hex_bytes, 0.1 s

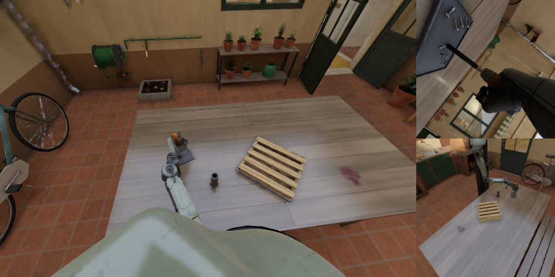R -119 692 594, 67 4 74, -74 4 67, 0, tips 44 76 123, 27 49 78, 7 48 78, -13 45 71. Base. Head 50 50. Camera 845, 0 77 64, 100 0 0

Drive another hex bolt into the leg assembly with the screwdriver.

8047E581B7E880080CFFF800800800800800800800800800800800800800800800800800
